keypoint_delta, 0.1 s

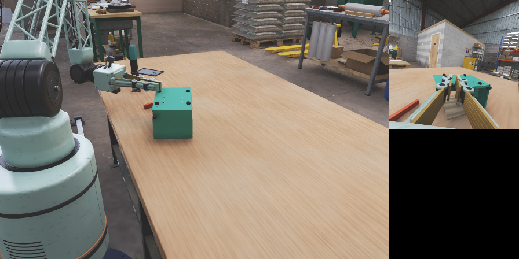R -153 394 1119, 92 4 -38, -39 1 -92, 12. Base. Camera 538, 0 46 89, 100 0 0

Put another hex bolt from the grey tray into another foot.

R500498500498500496502500504
